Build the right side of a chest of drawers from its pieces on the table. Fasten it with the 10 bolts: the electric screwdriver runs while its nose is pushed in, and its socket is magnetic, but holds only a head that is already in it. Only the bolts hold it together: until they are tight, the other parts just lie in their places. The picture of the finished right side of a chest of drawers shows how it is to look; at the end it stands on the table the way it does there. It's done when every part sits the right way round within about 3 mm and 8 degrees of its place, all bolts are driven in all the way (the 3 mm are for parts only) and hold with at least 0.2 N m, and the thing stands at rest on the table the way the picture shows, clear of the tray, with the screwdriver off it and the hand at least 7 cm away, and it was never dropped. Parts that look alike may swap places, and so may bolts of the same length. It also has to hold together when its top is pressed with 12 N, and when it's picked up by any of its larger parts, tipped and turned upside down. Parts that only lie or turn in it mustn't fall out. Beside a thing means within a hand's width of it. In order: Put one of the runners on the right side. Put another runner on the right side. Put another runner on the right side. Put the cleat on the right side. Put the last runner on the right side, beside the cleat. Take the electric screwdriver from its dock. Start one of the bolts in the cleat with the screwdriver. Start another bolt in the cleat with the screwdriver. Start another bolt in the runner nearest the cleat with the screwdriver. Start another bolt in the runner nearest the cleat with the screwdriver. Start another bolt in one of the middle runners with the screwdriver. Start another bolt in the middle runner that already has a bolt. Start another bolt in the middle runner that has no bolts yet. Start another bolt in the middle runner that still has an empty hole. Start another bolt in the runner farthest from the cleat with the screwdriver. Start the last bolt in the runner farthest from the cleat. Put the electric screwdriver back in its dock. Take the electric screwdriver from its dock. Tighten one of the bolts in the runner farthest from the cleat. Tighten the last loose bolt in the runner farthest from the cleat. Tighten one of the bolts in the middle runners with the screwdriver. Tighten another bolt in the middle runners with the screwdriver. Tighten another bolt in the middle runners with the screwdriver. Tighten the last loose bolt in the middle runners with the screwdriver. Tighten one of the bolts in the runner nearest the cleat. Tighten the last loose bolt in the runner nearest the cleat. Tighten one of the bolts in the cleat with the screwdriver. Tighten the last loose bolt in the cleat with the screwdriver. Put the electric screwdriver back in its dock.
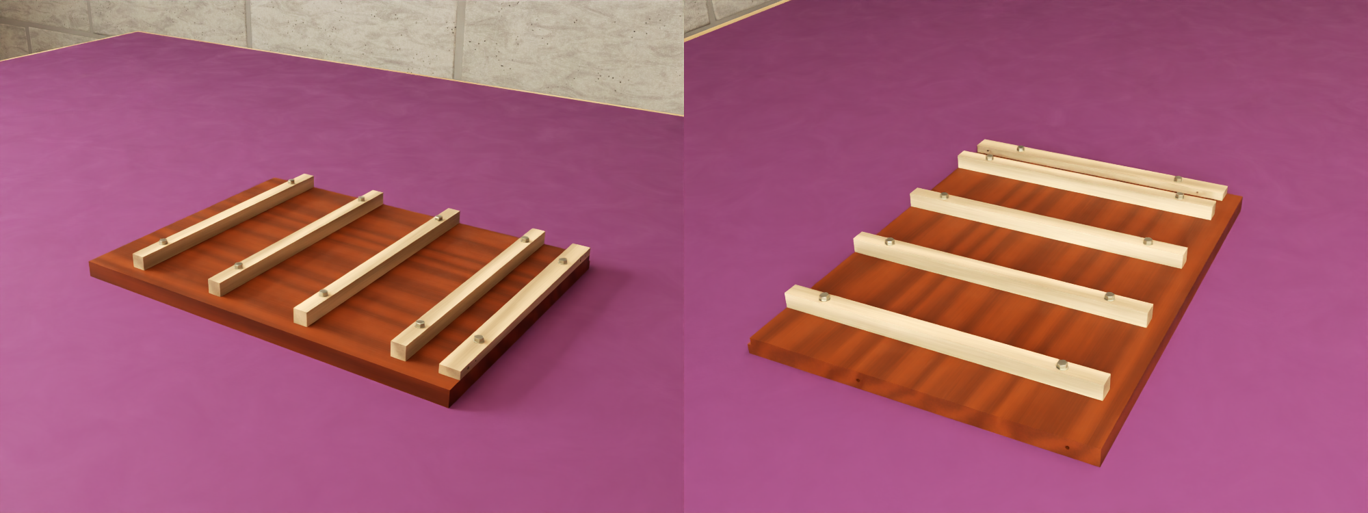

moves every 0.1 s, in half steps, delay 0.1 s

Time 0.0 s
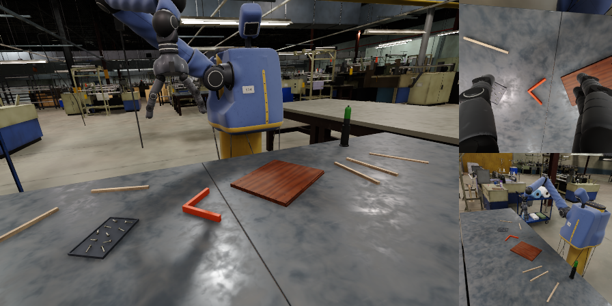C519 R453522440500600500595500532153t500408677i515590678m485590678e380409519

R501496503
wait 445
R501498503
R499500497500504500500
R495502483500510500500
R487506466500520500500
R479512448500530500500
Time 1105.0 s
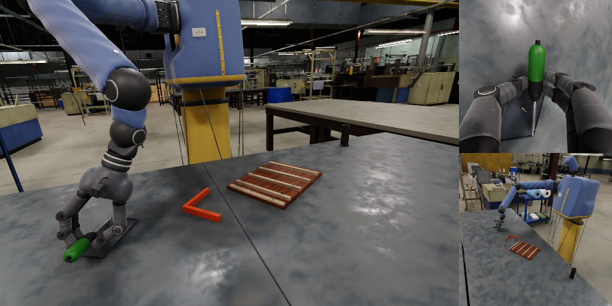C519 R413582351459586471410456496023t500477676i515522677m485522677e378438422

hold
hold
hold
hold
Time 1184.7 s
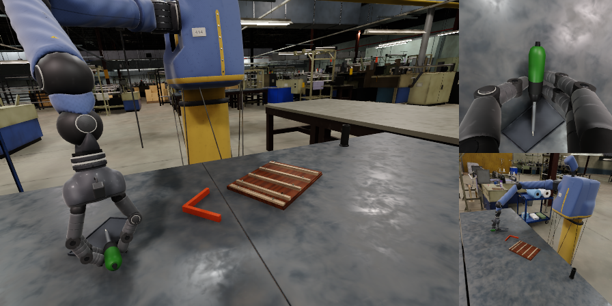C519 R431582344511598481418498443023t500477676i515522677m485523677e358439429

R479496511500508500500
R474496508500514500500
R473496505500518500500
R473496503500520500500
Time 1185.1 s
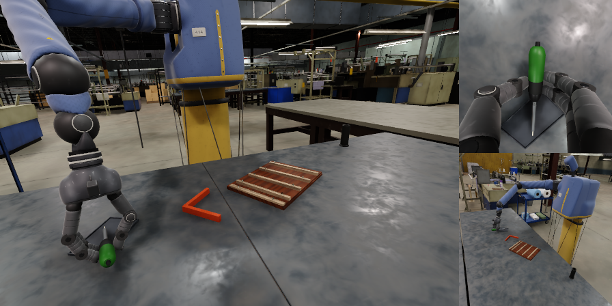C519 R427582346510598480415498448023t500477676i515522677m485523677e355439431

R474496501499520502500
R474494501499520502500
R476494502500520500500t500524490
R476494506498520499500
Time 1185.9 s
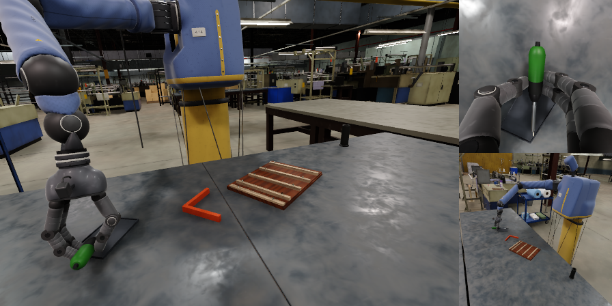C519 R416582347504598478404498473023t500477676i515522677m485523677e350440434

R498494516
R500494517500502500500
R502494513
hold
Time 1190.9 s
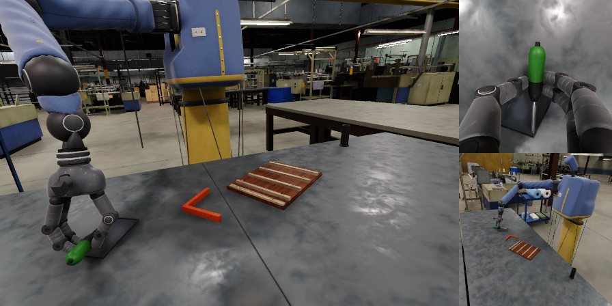C519 R413582351501598478402497482023t500477676i515522677m485523677e347440435

hold
hold
R501496503
hold
hold
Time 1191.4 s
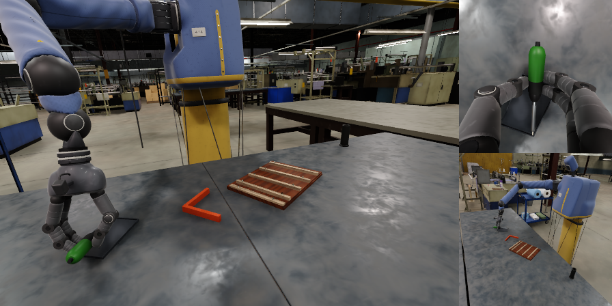C519 R413582351501598478402497482023t500477676i515522677m485523677e347440435

hold
hold
hold
Ri500480492
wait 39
Rm500480492
hold
hold
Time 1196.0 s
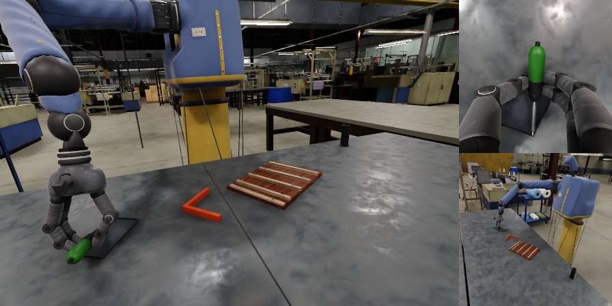C519 R413582351501598478402497482023t500477676i515522677m485523677e347440435

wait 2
Rm500481493
hold
R501492503
R503482499
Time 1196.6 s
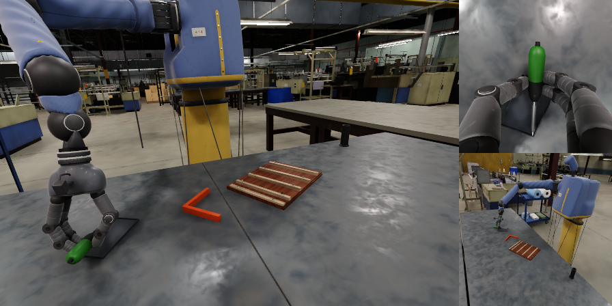C519 R413582351501598478402497482023t500477676i515522677m485523677e347439435

R506470496500502500500
R518450498498504499500
R534438506499506497500
R556436522499516491500
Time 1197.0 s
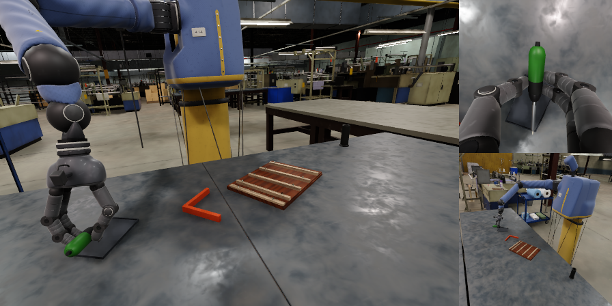C519 R415575350501597477401498484023t500477676i515522677m485523677e346437435

R575442540502530484500
R585450548503544475500
R586458550503556469500e486512510
R580468550505564463500
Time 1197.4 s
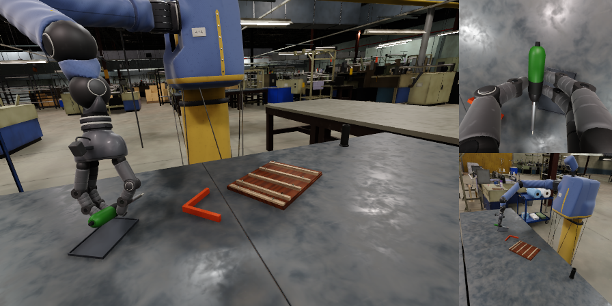C519 R433564359510597476402514514023t500477676i515522677m485523677e343436437

R572472547508568460500
R565474545511568459500
R563474542513568458500
R561476543518568457500e475526523
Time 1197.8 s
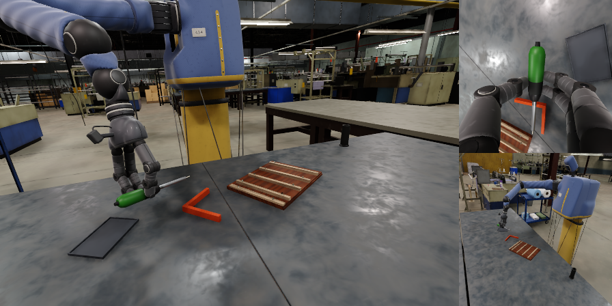C519 R446559367523594474423534554023t500477676i515522677m485523677e339440440

R562476541519566458500
R565476543522566457500
R565480543525564456500
R565480543526562456500
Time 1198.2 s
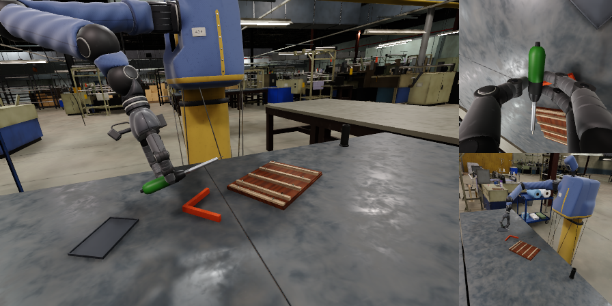C519 R460555376538589473470539587023t500477676i515522677m485523677e335445444

R563480542531562456500
R565480545533560457500e488532517
R567482545535558455500
R569482544538556454500
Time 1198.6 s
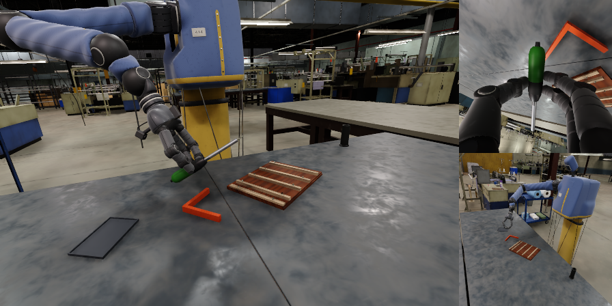C519 R475551385553580472527516595023t500477676i515522677m485523677e332454449

R569482544540554455500
R567482543542552456500
R567482545544550456500e500542517
R566484547548548456500
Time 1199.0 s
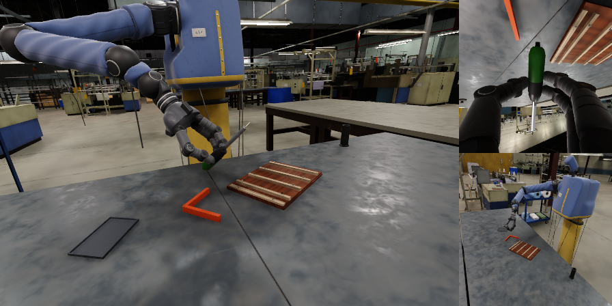C519 R488548393564571472557481580023t500477676i515522677m485522677e332461451

R566484547551546454500
R563486544551544454500
R565486545552540455500e506552519
R567486545554538456500
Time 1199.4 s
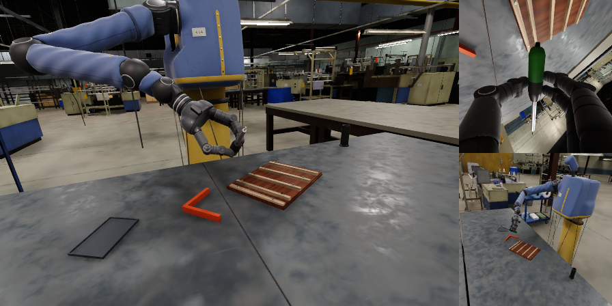C519 R501545402575560472565437542023t500477676i515522677m485522677e333471454

R568484542556536457500
R566486541558534457500
R567486543561532456500
R567488543561530456500e526566522
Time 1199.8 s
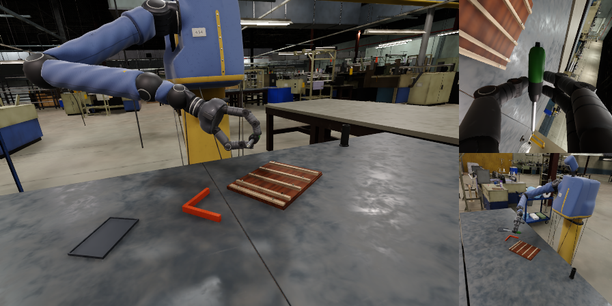C519 R517541411586545474543411488023t500477676i515522677m485522677e338487459

R570490547562526457500
R569488544564522457500
R567488543564520459500
R568486542566518460500
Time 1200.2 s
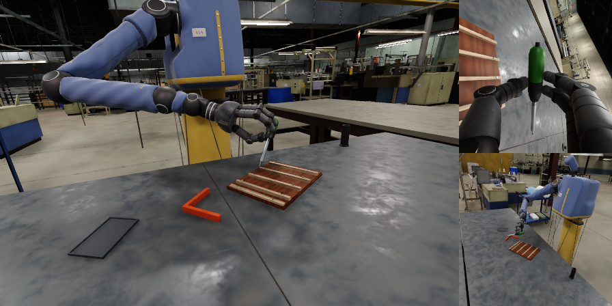C519 R532539420592530476511419442023t500477676i515522677m485522677e346501464

R567488543567516461500e545574535
R569490544568512459500
R574490544567510461500
R582492551565506462500e566576541
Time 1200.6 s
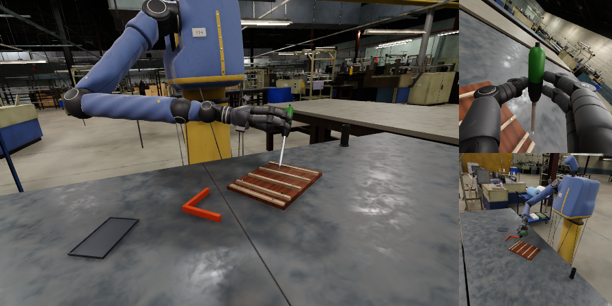C519 R544538427596516478489452413023t500477676i515522677m485522677e354513469

R588492555559504466500
R588502555547502475500
R583508553535500481500
R569518544521500489500e563544527
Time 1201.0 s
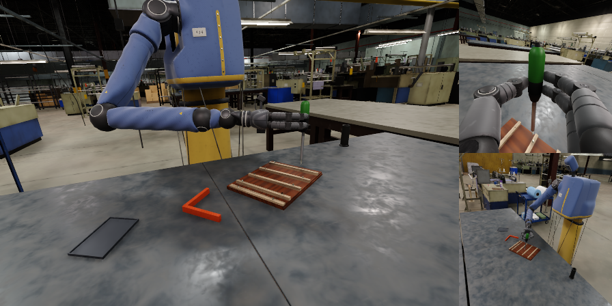C519 R564537439598503480480496402023t500477676i515522677m485522677e373532480

R554528534510500495500
R533534520
R519534513
R506528506
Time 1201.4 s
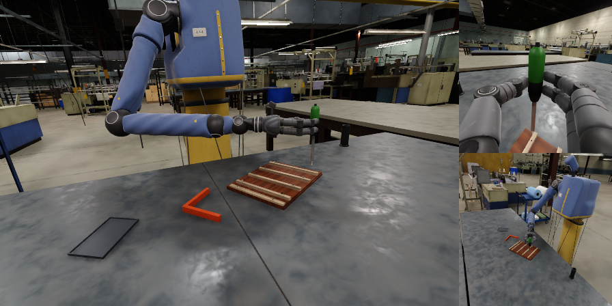C519 R572543444598501480480501402023t500477676i515522677m485522677e380537483

R502516505
hold
R501500503
hold
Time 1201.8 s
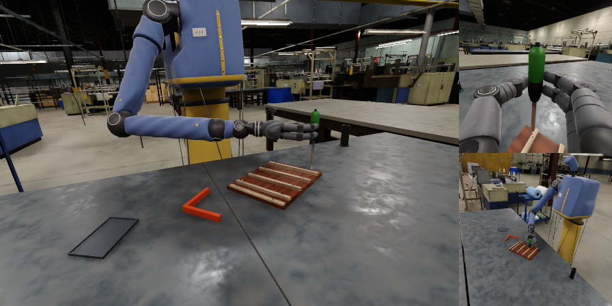C519 R572547444598501480480501402023t500477676i515522677m485522677e381538485

hold
hold
hold
hold
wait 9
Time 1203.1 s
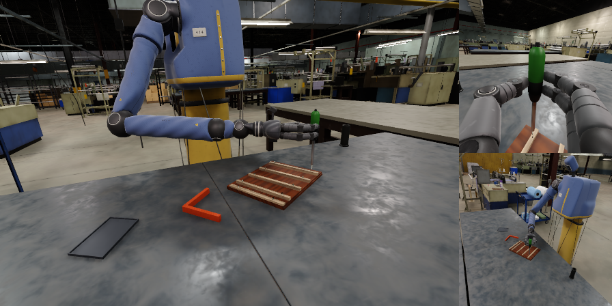C519 R572547444598501480480501402023t500477676i515522677m485522677e381538485

hold
hold
hold
hold
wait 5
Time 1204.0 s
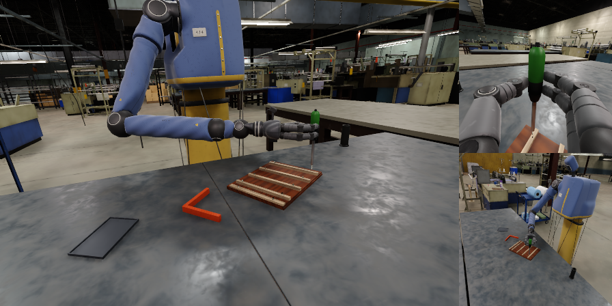C519 R572547444598501480480501402023t500477676i515522677m485522677e381538485

hold
hold
hold
hold
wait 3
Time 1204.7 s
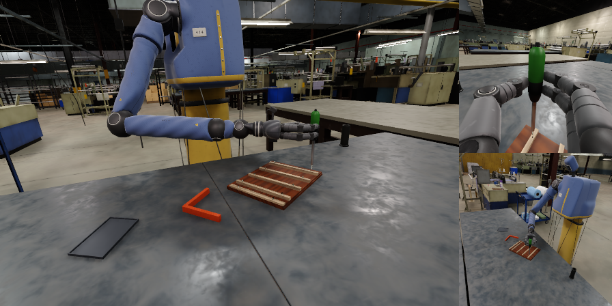C519 R572547444598501480480501402023t500477676i515522677m485522677e381538485

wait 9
R499500502
R499502504
R497504503
R499504504
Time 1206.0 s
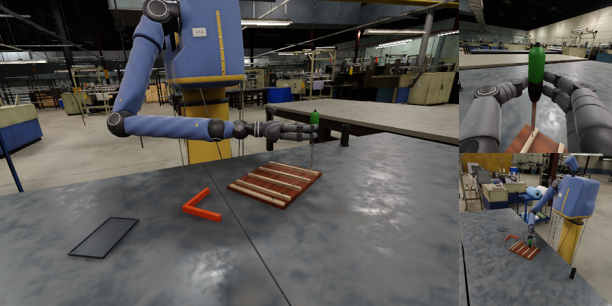C519 R572548444598501480480501402023t500477676i515522677m485522677e381538485

R499502502
hold
hold
hold
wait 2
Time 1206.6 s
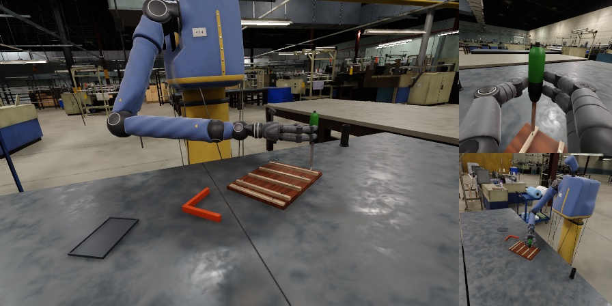C519 R571548444598501480480501402023t500477676i515522677m485522677e381538485

hold
hold
hold
hold
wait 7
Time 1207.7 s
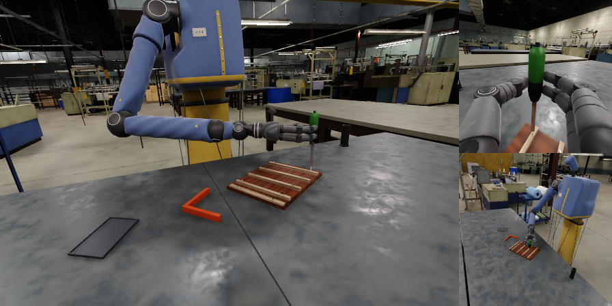C519 R571548444598501480480501402023t500477676i515522677m485522677e381538485

hold
hold
hold
hold
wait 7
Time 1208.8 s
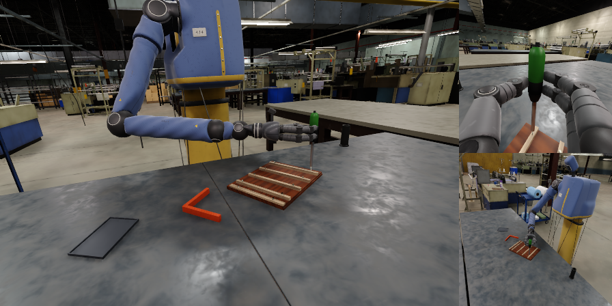C519 R571548444598501480480501402023t500477676i515522677m485522677e381538485

hold
hold
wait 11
R503500503
R506504502e503498497
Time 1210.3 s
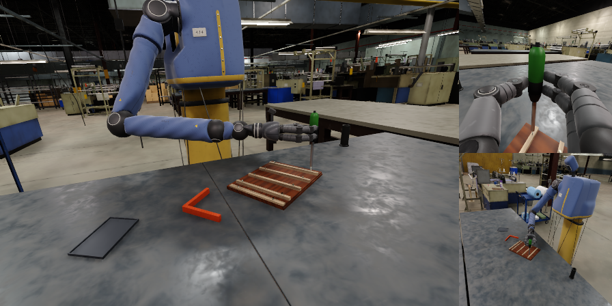C519 R571548444598501480480501402023t500477676i515522677m485522677e381538485

R504506501
R501502503
hold
hold
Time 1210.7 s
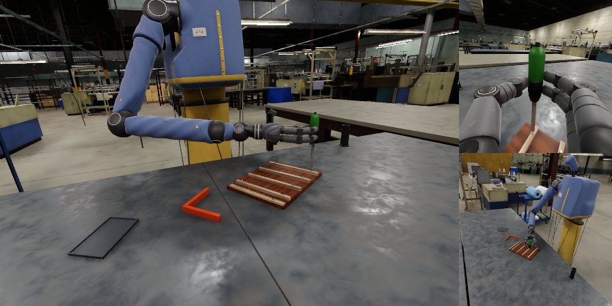C519 R572550444598501480480501402023t500477676i515522677m485522677e381538485

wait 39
R501498503
R499502502
R499506502
R501508503
